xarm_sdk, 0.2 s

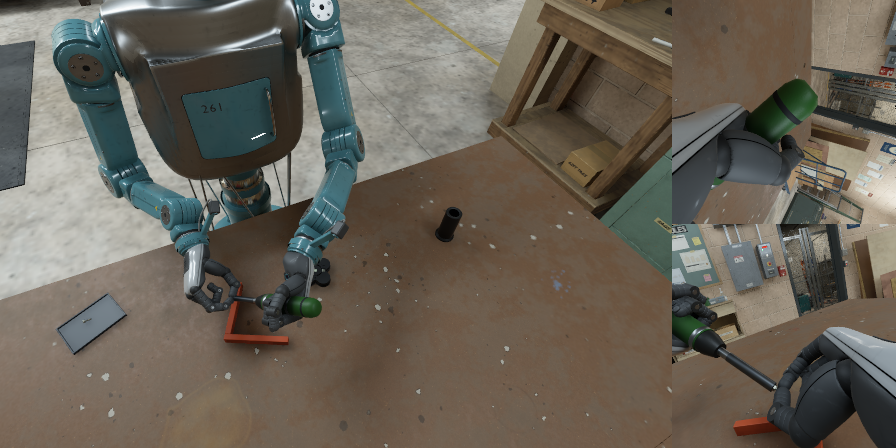R 542 -132 95, 67 57 -49, 70 -69 16, 0, tips 18 40 106, 19 53 107, 7 45 63. L 651 -105 224, 32 -85 41, -63 13 76, 0, tips 35 -64 103, 20 -38 67, 5 -38 66. Base. Camera 893 -102 744, -54 28 -79, 43 90 3
right.set_servo_cartesian([542.2, -132.2, 94.6, 162.1, -59.2, 60.9])
right.set_gripper_position(0)
right.move_thumb(17.8, 39.9, 105.5)
right.move_index(19.3, 52.5, 107.4)
right.move_middle(6.7, 45.2, 62.5)
left.set_servo_cartesian([650.5, -105.1, 223.5, 61.6, -29.9, 35.4])
left.set_gripper_position(0)
left.move_thumb(35.1, -64.0, 102.5)
left.move_index(20.0, -37.6, 67.4)
left.move_middle(5.4, -37.9, 65.7)
base.move(0.0, 0.0, 0.0)

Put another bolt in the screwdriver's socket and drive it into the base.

right.set_servo_cartesian([543.0, -132.8, 94.7, 165.4, -57.6, 56.4])
right.move_thumb(18.4, 43.7, 103.5)
right.move_index(20.2, 48.5, 105.0)
right.move_middle(6.7, 44.9, 63.1)
left.set_servo_cartesian([650.5, -105.4, 224.5, 61.9, -30.0, 35.3])
left.move_thumb(34.4, -65.4, 101.8)
left.move_index(20.7, -45.7, 58.2)
left.move_middle(5.6, -46.9, 56.9)
base.move(-0.1, -0.1, 0.0)
